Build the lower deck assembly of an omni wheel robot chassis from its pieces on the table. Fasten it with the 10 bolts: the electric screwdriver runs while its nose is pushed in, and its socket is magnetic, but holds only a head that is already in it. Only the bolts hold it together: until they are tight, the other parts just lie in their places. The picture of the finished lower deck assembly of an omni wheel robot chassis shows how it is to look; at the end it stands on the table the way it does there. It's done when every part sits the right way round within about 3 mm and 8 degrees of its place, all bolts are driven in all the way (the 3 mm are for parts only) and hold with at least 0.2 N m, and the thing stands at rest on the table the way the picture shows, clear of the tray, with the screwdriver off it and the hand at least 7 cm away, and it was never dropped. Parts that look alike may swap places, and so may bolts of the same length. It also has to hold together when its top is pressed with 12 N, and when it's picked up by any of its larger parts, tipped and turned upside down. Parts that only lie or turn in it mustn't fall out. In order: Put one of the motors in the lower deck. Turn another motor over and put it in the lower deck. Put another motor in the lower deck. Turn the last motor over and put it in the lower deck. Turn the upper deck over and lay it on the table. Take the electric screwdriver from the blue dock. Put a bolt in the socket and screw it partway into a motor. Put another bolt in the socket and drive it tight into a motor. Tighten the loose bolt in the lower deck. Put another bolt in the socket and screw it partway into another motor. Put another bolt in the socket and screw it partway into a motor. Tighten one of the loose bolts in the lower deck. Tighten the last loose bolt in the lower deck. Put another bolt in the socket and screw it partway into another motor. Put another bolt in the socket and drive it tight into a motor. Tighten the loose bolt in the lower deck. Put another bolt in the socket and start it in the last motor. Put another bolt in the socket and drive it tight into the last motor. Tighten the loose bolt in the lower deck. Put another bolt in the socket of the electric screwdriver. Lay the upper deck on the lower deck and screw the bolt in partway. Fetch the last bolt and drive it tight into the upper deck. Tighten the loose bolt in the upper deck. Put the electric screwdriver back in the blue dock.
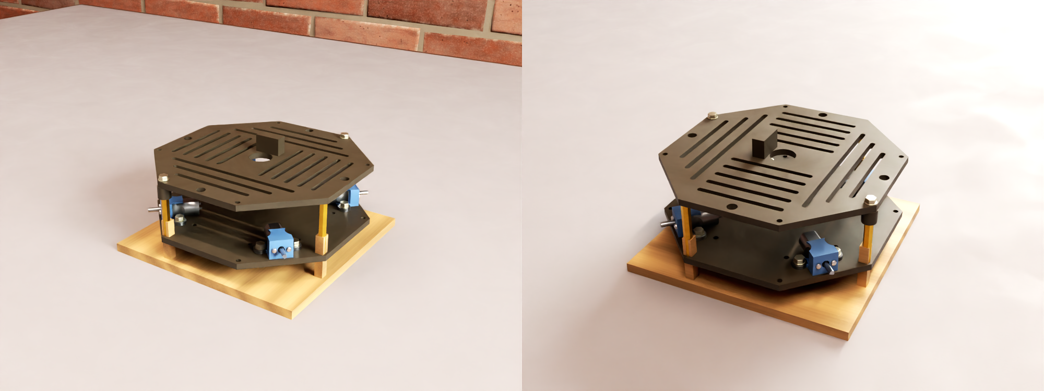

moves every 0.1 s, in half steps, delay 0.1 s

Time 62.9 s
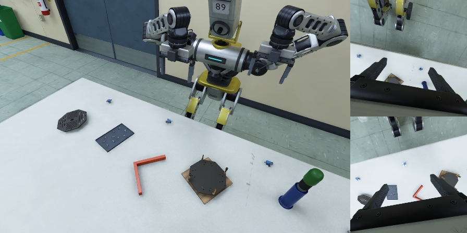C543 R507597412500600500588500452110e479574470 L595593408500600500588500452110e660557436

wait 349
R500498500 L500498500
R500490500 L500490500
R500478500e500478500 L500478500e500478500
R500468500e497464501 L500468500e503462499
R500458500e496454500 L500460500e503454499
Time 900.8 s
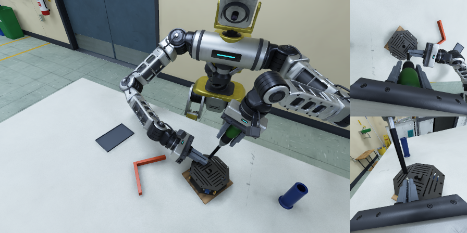C543 R538646345586537464462498407002e457620428 L546611343473596507416474547036e628582350

hold
hold
hold
hold
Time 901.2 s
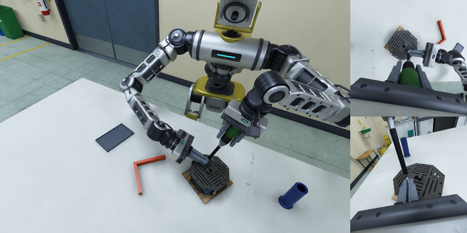C543 R538646345586538465462498407002e457620428 L546611343473596507416474547036e628582350

hold
hold
hold
hold
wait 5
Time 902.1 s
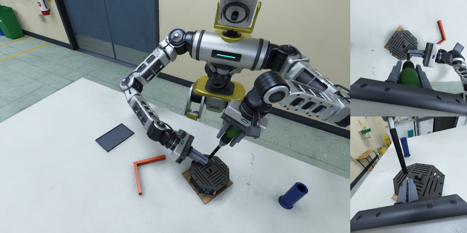C543 R538646345586537465462498407002e457620428 L546611343473596507416474547036e628582350

hold
hold
hold
hold
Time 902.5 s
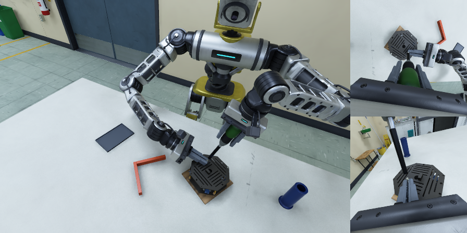C543 R538646345586538465462498407002e457620428 L546611343473596507416474547036e628582350

hold
hold
hold
hold
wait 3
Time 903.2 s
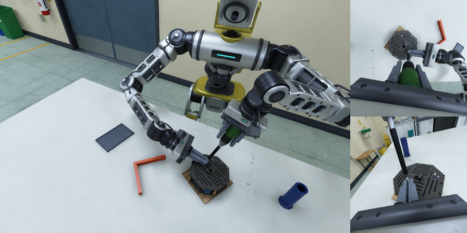C543 R538646345586538465462498407002e457620428 L546611343473596507416474547036e628582350

hold
hold
hold
hold
hold
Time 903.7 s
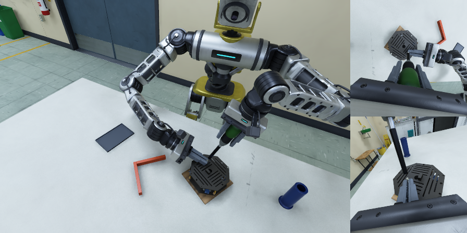C543 R538646345586538465462498407002e457620428 L546611343473596507416474547036e628582350

hold
hold
hold
hold
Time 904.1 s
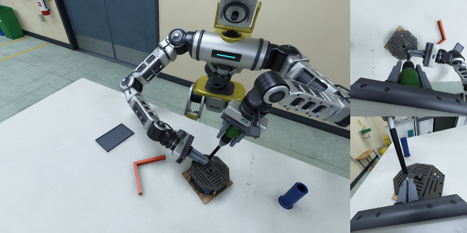C543 R538646345586538465462498407002e457620428 L546611343473596507416474547036e628582350

hold
hold
hold
hold
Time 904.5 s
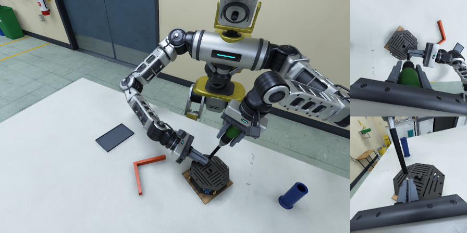C543 R538646345586538465462498407002e457620428 L546611343473596507416474547036e628582350

hold
hold
hold
hold
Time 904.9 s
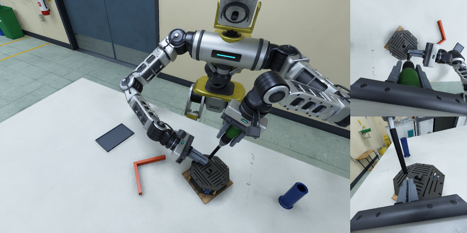C543 R538646345586538465462498407002e457620428 L546611343473596507416474547036e628582350

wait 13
L498506499
L497514501
L497514501
R499506502 L497510501
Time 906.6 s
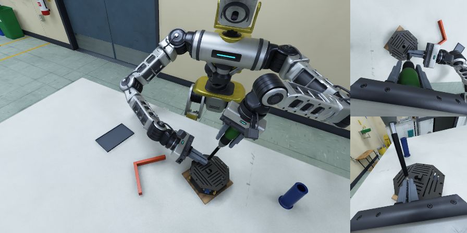C543 R538646345586538465462498407002e457620428 L546613343473596507416474547036e628583350

L497508501
L497506501
L498506499
L497506501
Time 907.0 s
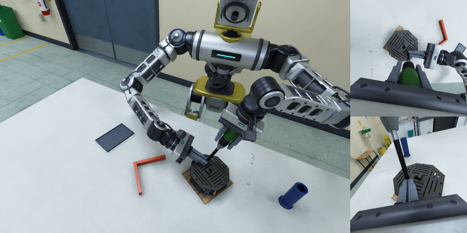C543 R538646345586537464462498407002e457620428 L545615343474596507416474547036e628584350

L497506501
L497508501
L496510500
L495510501
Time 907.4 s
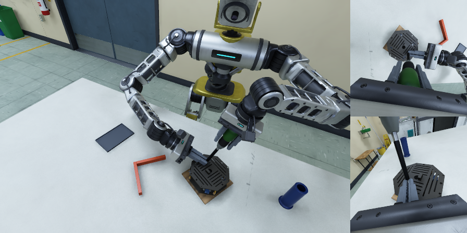C543 R538646345585538464462498407003e457620428 L545615343474596506416474547036e628584350

hold
L497508501
L500502500
L500498500
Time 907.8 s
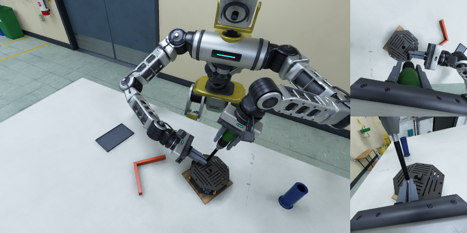C543 R537646346585538464462498407003e457620428 L545616343474596506416474547036e627585350

L500498500
hold
hold
hold
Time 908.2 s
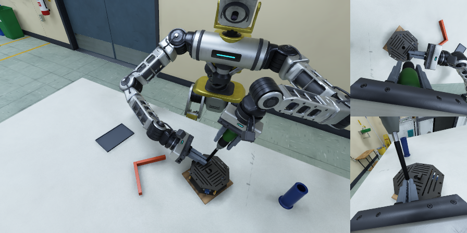C543 R537646346586538464462498407002e457620429 L545615343474596506416474547036e627584350

hold
hold
hold
hold
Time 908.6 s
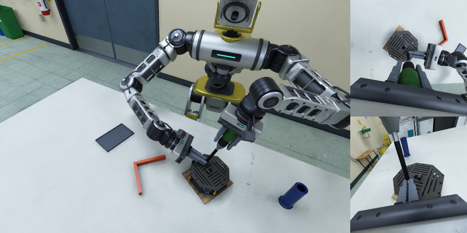C543 R537646346586538465462498407002e457620429 L545615343474596506416474547036e627584350

hold
hold
hold
hold
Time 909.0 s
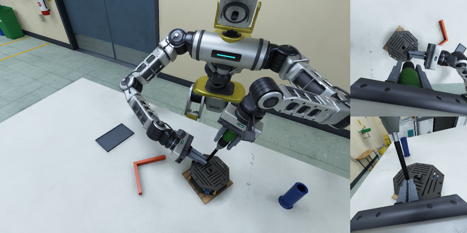C543 R537646346586538465462498407002e457620429 L545615343474596506416474547036e627584350

hold
hold
hold
hold
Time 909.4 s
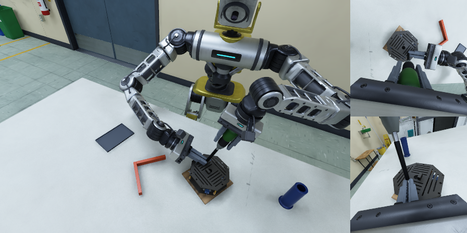C543 R537646346586538465462498407002e457620429 L545615343474596506416474547036e627584350

hold
hold
hold
hold
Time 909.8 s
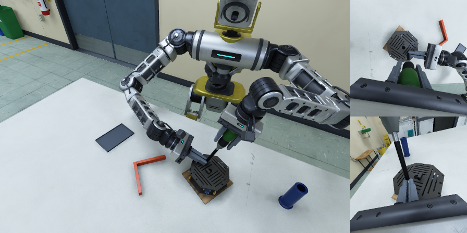C543 R537646346586538465462498407002e457620429 L545615343474596506416474547036e627584350

hold
hold
hold
hold
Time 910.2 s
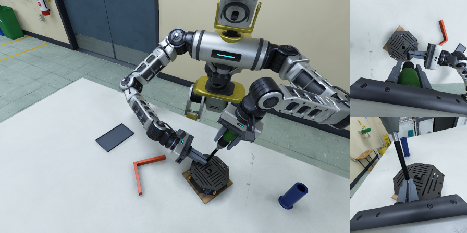C543 R537646346586538465462498407002e457620429 L545615343474596506416474547036e627584350

hold
hold
hold
hold
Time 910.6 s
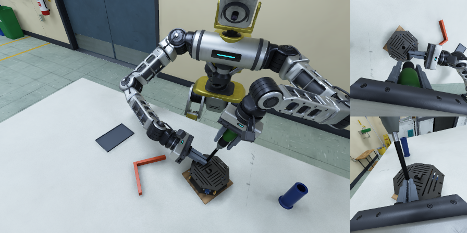C543 R537646346586538465462498407002e457620429 L545615343474596506416474547036e627584350

hold
hold
hold
hold
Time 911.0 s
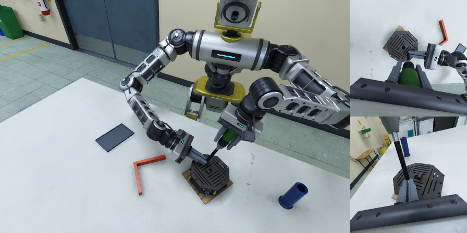C543 R537646346586538465462498407002e457620429 L545615343474596506416474547036e627584350

hold
hold
hold
hold
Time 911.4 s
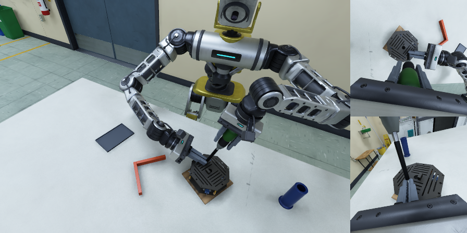C543 R537646346586538465462498407002e457620429 L545615343474596506416474547036e627584350

hold
hold
hold
R503506499502500501514
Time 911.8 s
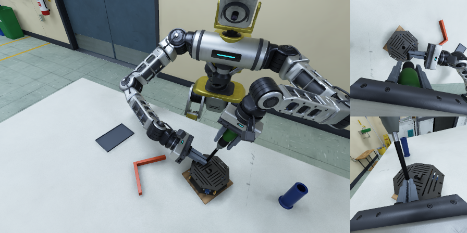C543 R537646346586538465462498407002e457620429 L545615343474596506416474547036e627584350

R503506499502500501510
hold
hold
L501496498
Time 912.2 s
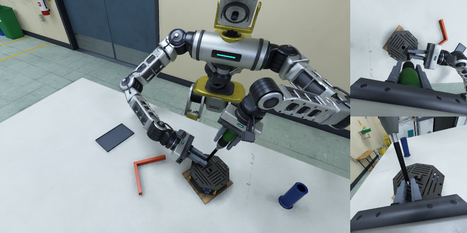C543 R538646345586538465462499407012e457620428 L545615343473596507416473547036e627585350

L503494499
L503486499
L500472496499500497500
L486466492498500492500
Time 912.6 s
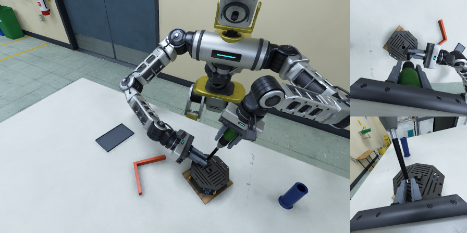C543 R538646345586538465462499407012e457620428 L545613343474596507416474547036e628584350

L458478484495500485500
R497504501 L433490476492500481500
R497498501 L423494473492500481500
R499492502 L428500476492500481500
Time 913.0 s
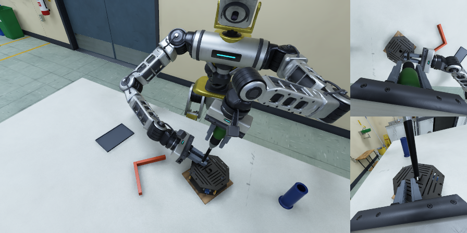C543 R537646346586538465462499407012e457620428 L533609338487599503413487548036e608576349

L437512481492500481500
L453522486493500484500
L475528492495500492500
L492526498497500498500
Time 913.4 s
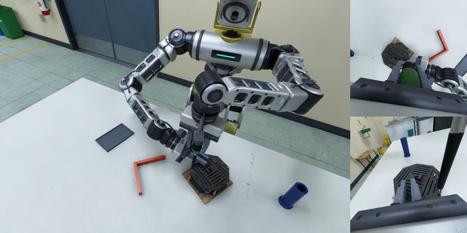C543 R537646346585538465462499407012e456619428 L522612335498600499413499549036e593573353

hold
hold
L500498500
hold
Re512520507
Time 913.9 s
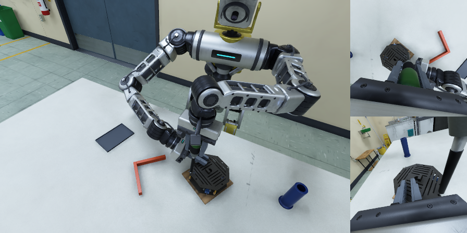C543 R538645346585538465462499407012e456619428 L522615335498600498413500549036e592574353

hold
hold
hold
hold
hold
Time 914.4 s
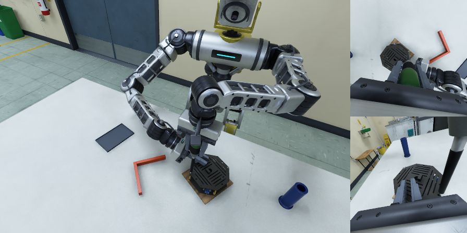C543 R538645346585538465462499407012e458622429 L522615335498600498413500549036e592574353

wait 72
L502500501
L503502502
L503504502
L502504501
L499504502
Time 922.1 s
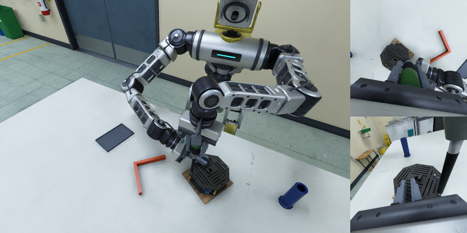C543 R538645346585538465462499407012e458622429 L523616335498600498413500549036e592575353

hold
L498502499
hold
L500500500
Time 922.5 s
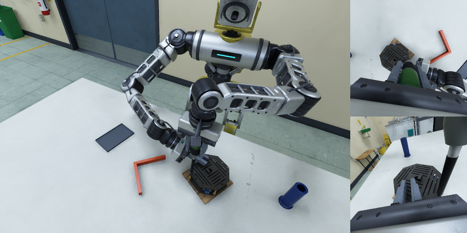C543 R538645346585538465462499407012e458622429 L522617335498600498413500549036e592575353

L500500500
L500502500
hold
L500500500
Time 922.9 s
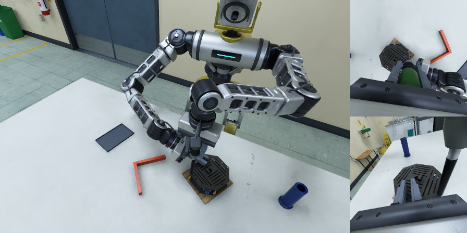C543 R538646346585538465462499407012e458622429 L522618335498600498413500549036e592576353

L500502500
hold
L500500500
hold
hold
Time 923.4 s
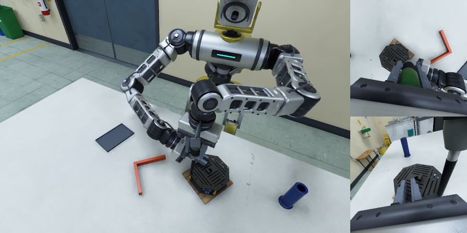C543 R538645346585538465462499407012e458622429 L522618335498600498413500549036e592576353

hold
hold
hold
hold
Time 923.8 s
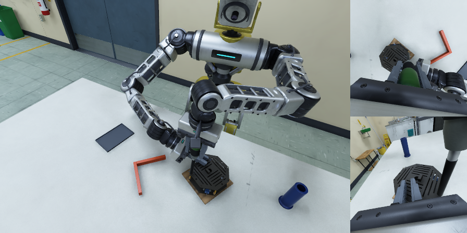C543 R538645346585538465462499407012e458622429 L522618335498600498413500549036e592576353

L500502500
L500504500
L500508500
L500510500
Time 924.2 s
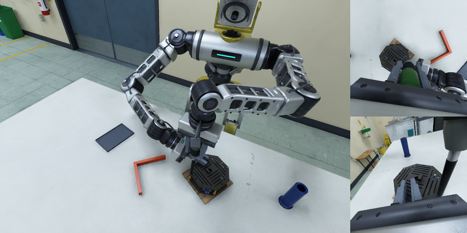C543 R538645346585538465462499407012e458622429 L522618335498600497413500549036e592576353

hold
L500508500
hold
L500508500
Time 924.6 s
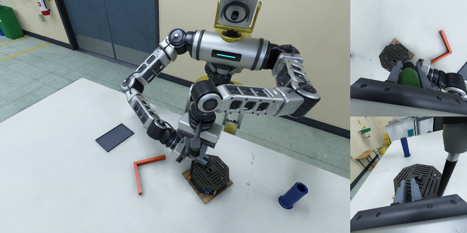C543 R538645346585538465462499407012e458622429 L522619335498600497413500549036e592576353

hold
R498502499
R497506501 L500508500
R497508501
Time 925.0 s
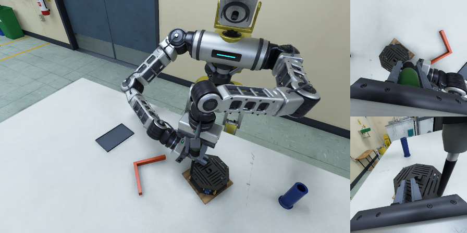C543 R537646346585538465462499407012e458622429 L522619335498600497413500549036e592576353

R496510500
hold
hold
hold
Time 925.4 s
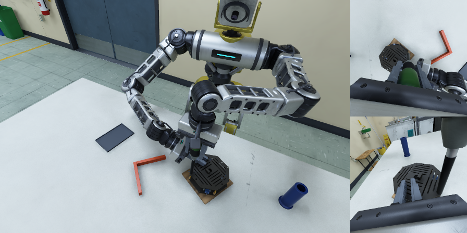C543 R537646346586538465462499407012e458622430 L522619335498600497413500549036e592576353

hold
hold
hold
hold
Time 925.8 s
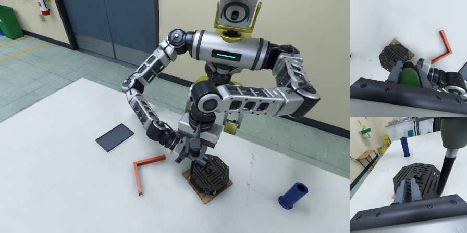C543 R537646346586538465462499407012e458622430 L522619335498600497413500549036e592576353

hold
hold
hold
hold
